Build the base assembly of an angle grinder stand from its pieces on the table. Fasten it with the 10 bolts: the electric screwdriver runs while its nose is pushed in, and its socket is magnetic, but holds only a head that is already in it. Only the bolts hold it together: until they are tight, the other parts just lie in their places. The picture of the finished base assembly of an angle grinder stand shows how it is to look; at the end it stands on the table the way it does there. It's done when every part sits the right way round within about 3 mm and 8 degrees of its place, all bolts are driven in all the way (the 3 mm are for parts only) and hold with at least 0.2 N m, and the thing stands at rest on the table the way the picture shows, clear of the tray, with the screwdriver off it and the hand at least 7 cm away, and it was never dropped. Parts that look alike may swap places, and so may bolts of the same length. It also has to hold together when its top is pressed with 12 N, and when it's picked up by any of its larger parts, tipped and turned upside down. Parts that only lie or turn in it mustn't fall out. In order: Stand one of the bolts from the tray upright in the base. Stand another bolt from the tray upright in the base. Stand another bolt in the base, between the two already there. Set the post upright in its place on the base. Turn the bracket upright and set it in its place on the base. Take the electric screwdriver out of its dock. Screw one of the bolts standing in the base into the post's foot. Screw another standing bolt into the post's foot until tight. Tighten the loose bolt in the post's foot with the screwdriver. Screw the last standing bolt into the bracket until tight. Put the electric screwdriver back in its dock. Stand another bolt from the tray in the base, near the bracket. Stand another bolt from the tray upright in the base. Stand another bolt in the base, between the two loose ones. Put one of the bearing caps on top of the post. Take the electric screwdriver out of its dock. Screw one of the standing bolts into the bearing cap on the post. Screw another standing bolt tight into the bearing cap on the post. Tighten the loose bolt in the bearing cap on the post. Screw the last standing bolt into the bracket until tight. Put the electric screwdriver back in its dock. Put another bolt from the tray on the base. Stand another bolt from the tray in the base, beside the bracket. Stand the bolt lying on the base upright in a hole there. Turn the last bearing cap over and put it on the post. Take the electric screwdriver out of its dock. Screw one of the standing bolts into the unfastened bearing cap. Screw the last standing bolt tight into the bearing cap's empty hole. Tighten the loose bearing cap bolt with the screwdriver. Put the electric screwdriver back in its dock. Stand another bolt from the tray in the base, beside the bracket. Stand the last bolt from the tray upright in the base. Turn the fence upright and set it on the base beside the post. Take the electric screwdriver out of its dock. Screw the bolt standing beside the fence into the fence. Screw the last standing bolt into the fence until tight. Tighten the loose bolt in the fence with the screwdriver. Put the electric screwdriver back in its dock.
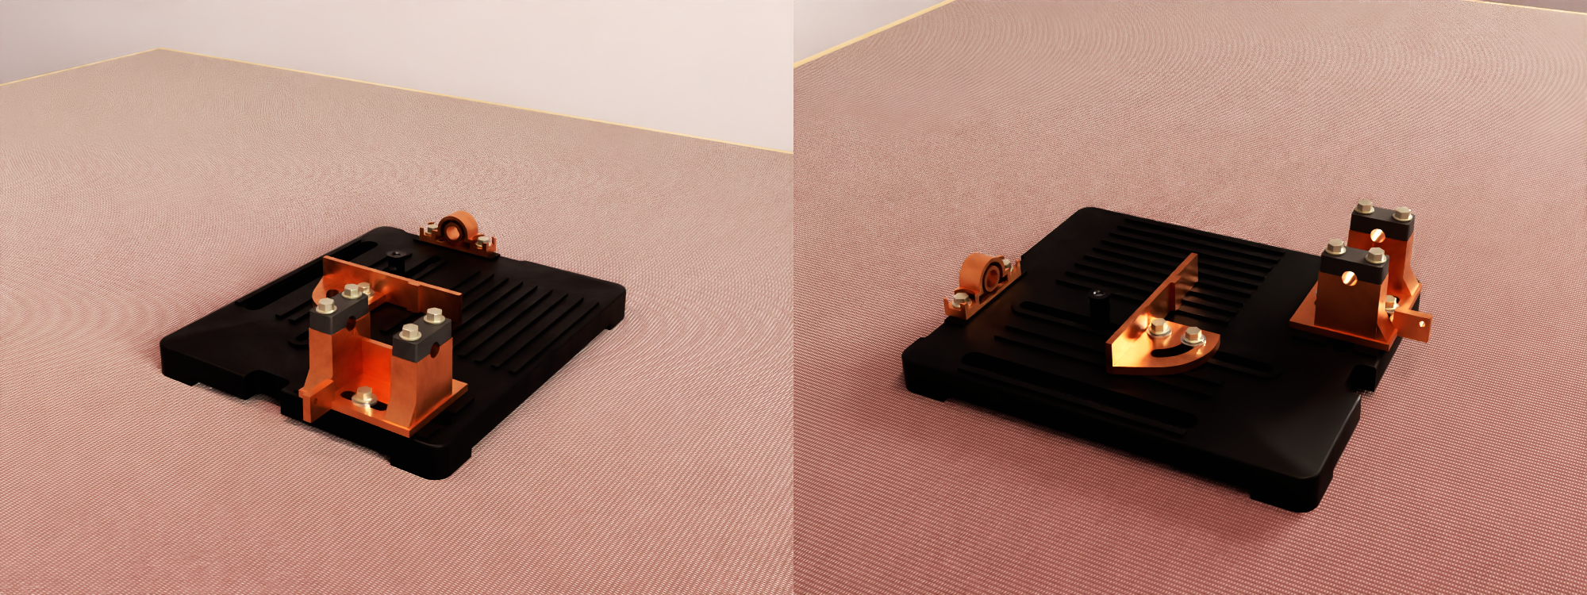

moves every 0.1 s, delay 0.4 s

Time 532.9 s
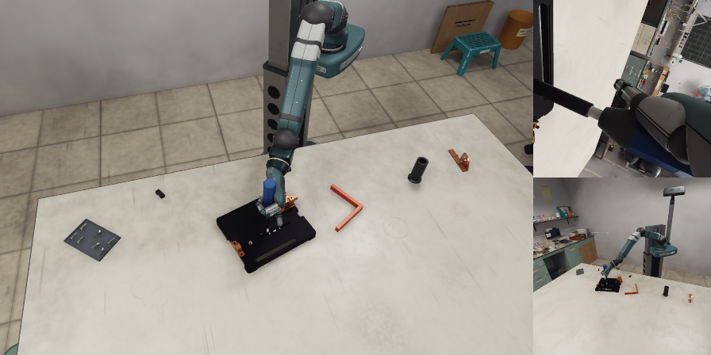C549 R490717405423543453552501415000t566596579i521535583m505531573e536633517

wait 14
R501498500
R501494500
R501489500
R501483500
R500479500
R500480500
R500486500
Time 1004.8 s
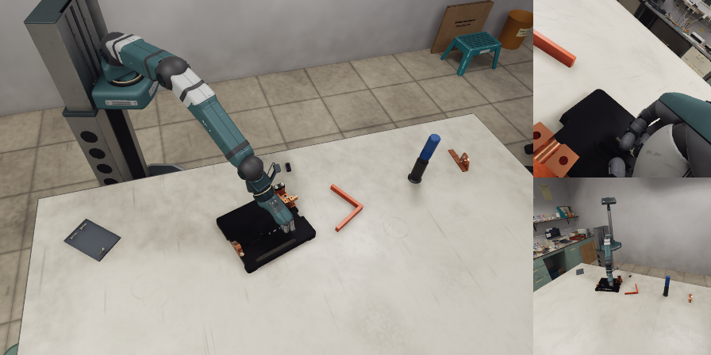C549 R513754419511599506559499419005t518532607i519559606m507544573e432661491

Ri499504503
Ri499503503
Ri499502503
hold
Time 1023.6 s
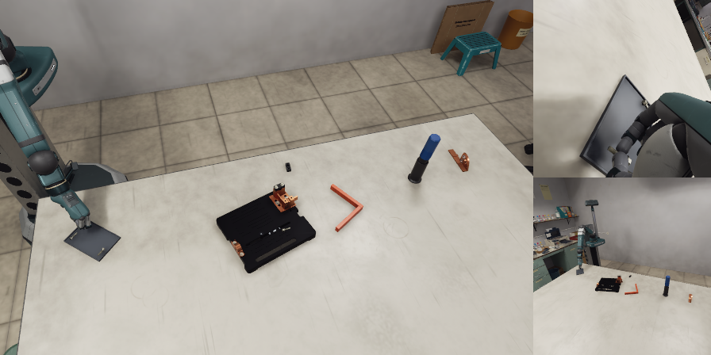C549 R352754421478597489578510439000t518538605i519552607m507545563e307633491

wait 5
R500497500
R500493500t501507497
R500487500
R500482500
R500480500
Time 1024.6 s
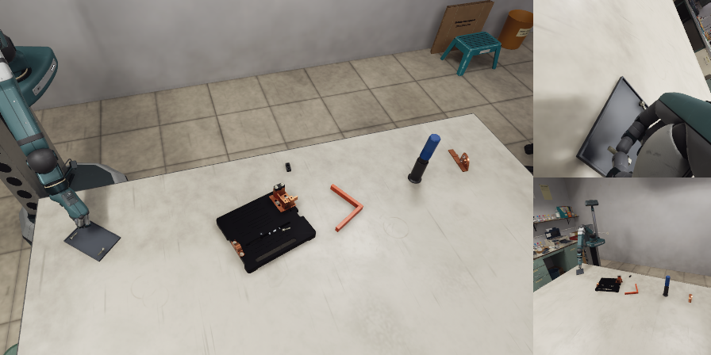C549 R352753421478597489578510439000t518538605i519552607m507545563e307632491

R500482500
R500488500
hold
R500499500i502491494
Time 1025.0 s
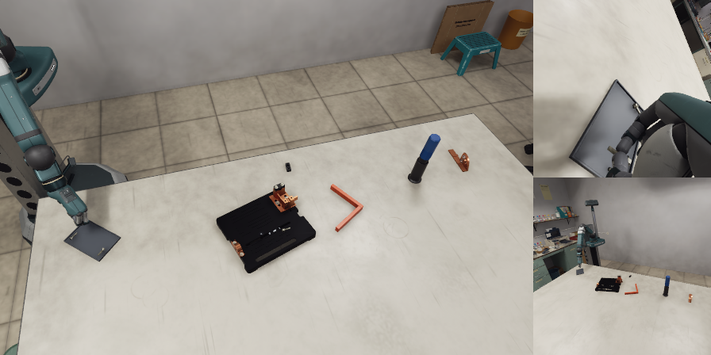C549 R352746421478597489578510439000t518538605i519552607m507545563e305628493

hold
hold
hold
hold
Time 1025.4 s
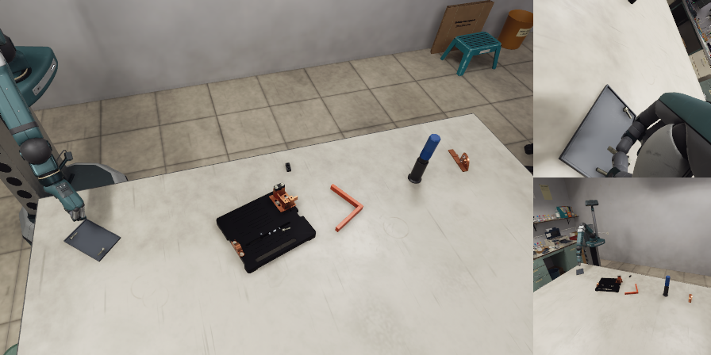C549 R352743421478597489578510439000t518538605i519552607m507545563e304626494

hold
B502500500
B509500500
B519500500
B530500500
B540500500
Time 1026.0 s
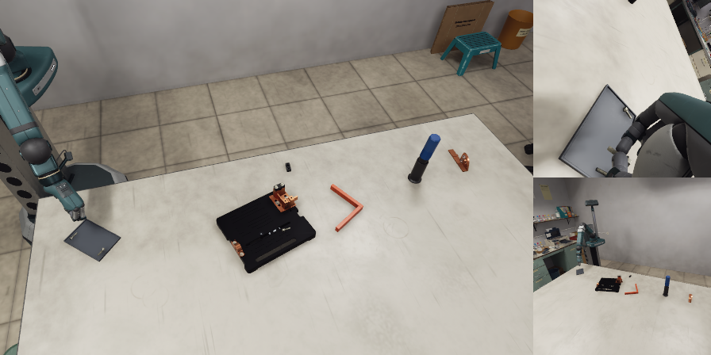C549 R352743421478597489578510439000t518538605i519552607m507545563e305626494

B549500501
R501500500 B556500501
R502500501 B562500501
R500500500t500507497 B567500500
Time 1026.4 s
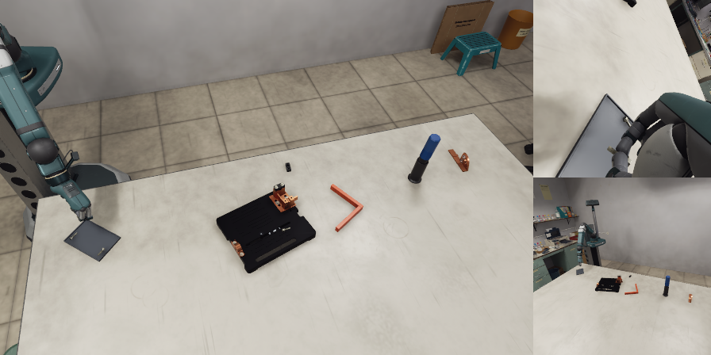C549 R361743421478597489578510439000t518538605i519552607m507545563e316626494

B571500501
R501500500 B572500501
B572500501
B570500500
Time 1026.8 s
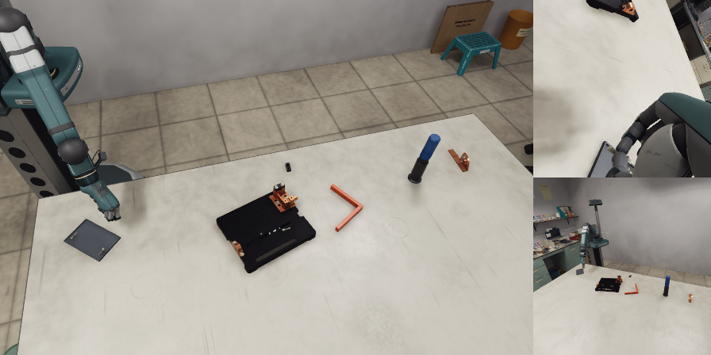C549 R388743421478597489578510439000t518538605i519552607m507545563e341626494

R499500500 B567500500
B562500501
B556500501
B548500501
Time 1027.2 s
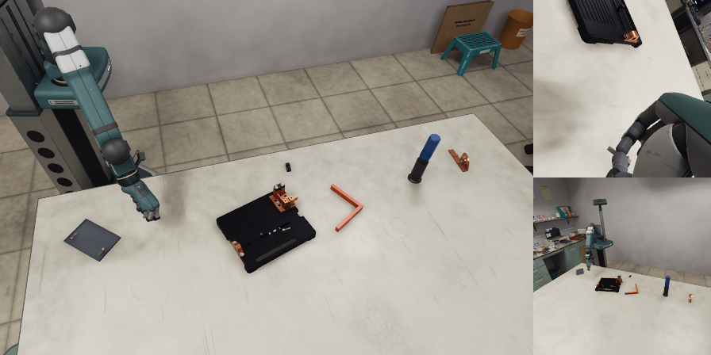C549 R415743420478597489578510439000t518538605i519552607m507545563e370626494

B540500500
B530500500
B519500500
B508500500
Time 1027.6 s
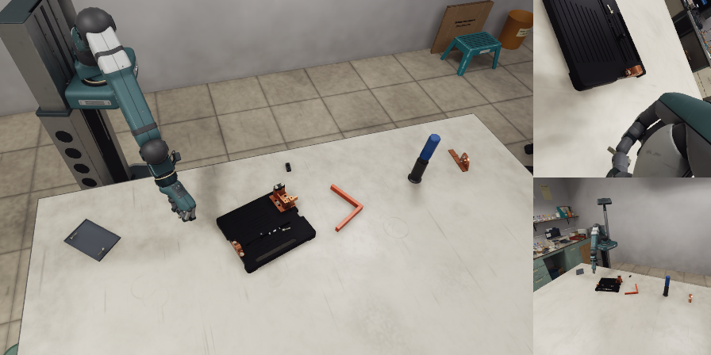C549 R440743420478597489579511439000t518538605i519552607m507545563e394626493

hold
hold
hold
hold
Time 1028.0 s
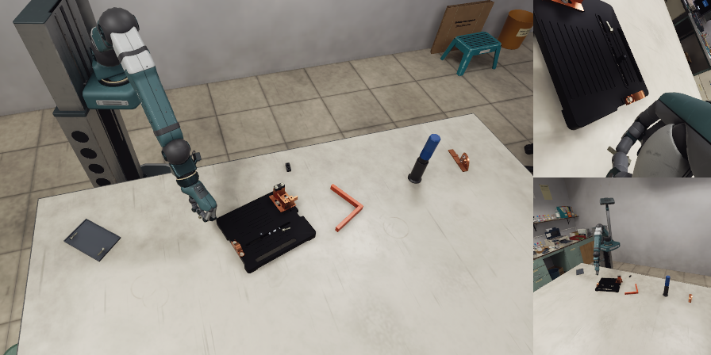C549 R451743420478597489579511439000t518538605i519552607m507545563e403626493

hold
hold
hold
hold
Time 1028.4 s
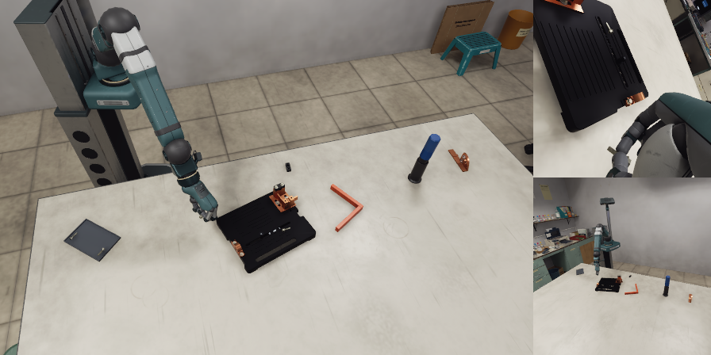C549 R450743420478597489579510439000t518538605i519552607m507545563e403626493

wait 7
R502500499500501499500
R505501497500502498500
R512503494501504497500i502491493
R519504490502506495500
R526505487502508493500
R532507485502510491500
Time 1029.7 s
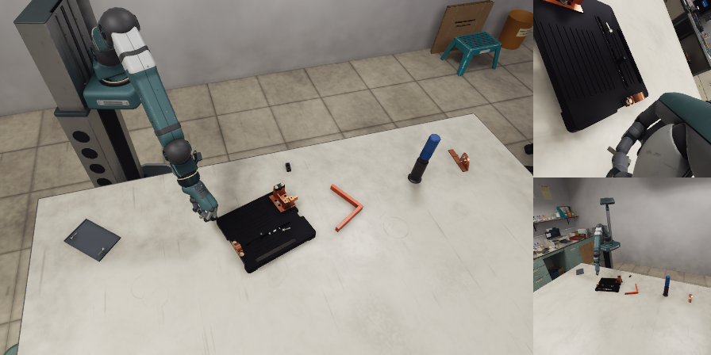C549 R451743420479597489578510438000t518538605i519552607m507545563e403626493

R536508484502511490500
R538508484503512489500
R538507485503512489500
R539507485503512488500
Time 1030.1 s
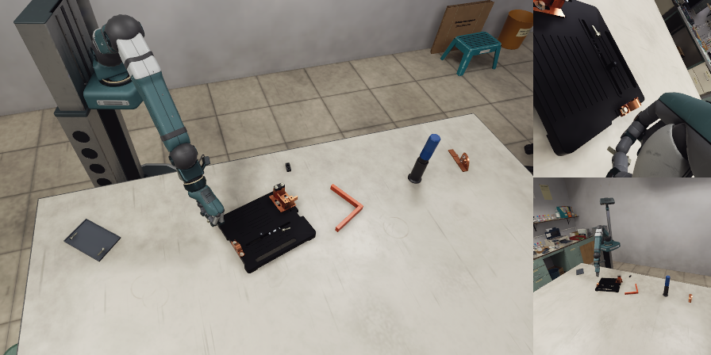C549 R460745415486599493573506431000t518538605i520552607m507545563e407633490

R537507487503511489500
R533506489503509491500
R525505492502507493500
R517503495501505494500
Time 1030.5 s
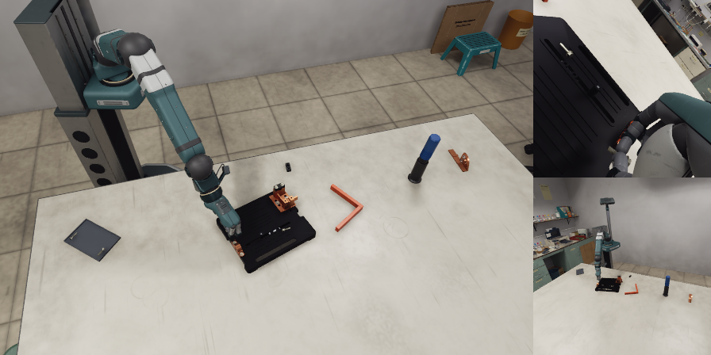C549 R475748409500600499560500420000t518538605i520552607m507545563e413646487

R510502498
hold
hold
hold
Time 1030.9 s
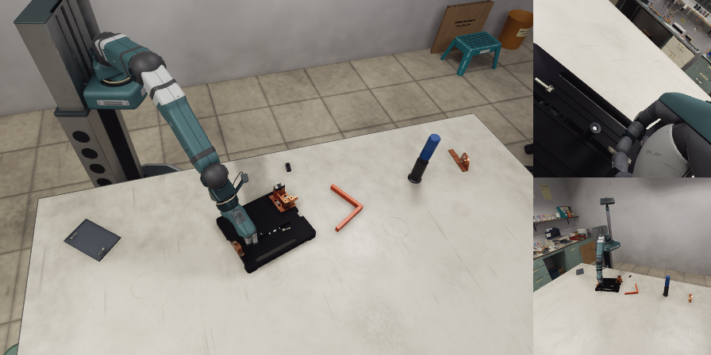C549 R488750405512599503550497414000t518538605i520552607m507545563e417656486

hold
hold
hold
hold
hold
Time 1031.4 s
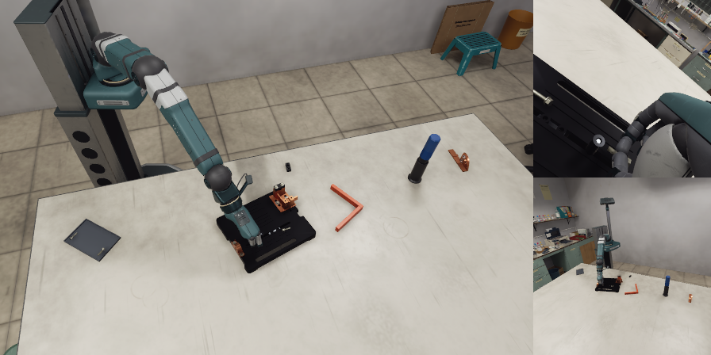C549 R490751404514599503549496413000t518538605i520552607m507545563e417656486

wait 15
R500501500500498501500
R500504500499495504500
R500506501498493506500
R500505501498492506500
R500504501499494504500
R500502500499497502500
hold
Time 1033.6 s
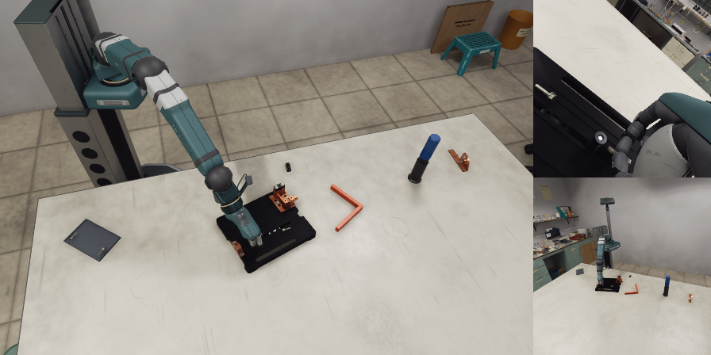C549 R490752404509600502554497416000t518538605i520552607m507545563e417658486

hold
hold
hold
hold
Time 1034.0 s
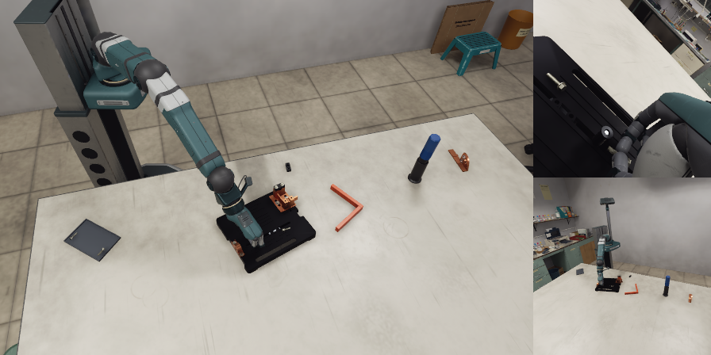C549 R489753405505600501559498419000t518538605i520552607m507545563e418659486

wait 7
Rt501507498
hold
hold
hold
hold
hold
hold
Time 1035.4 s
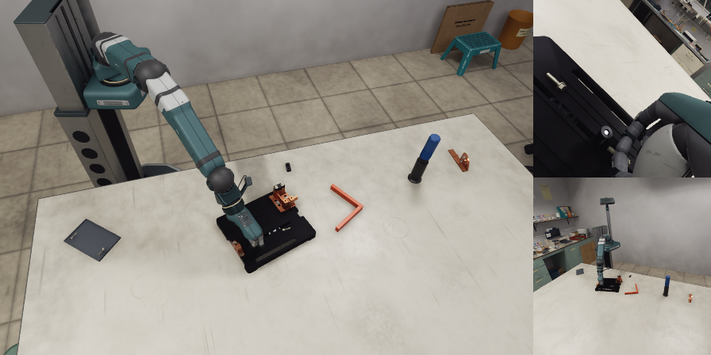C549 R489753405505600501559498419000t518538606i520552607m507545563e418659486

hold
R500501500
R500502500
R500503500
R500503500
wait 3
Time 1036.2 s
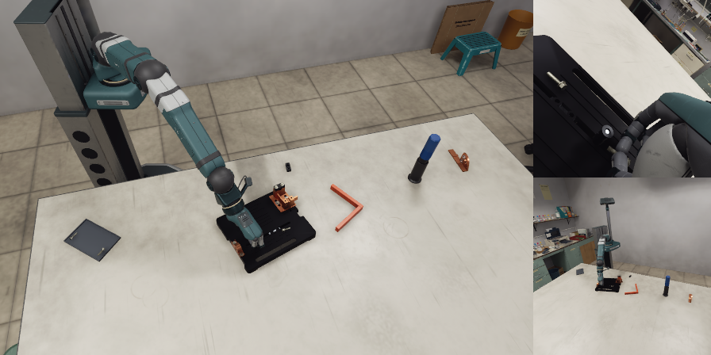C549 R489754405505600501559498419000t518538606i520552607m507545563e418660486

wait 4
Rt500504499i501494496
Rt500501500i500499500
Rt500498500i500502500
Rt500496500i500504500
Rt500493500i499510499m500500502
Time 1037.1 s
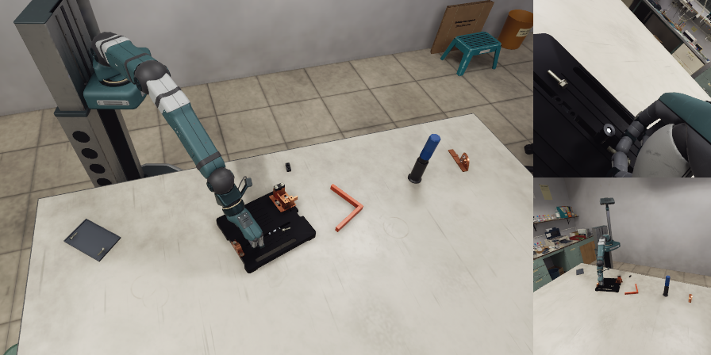C549 R489754405505600501559498419000t518538606i520552607m507545563e418660486

Ri499509500m500499506
Rt500497500m500500506
Ri499502501m499500506
Rm499500506
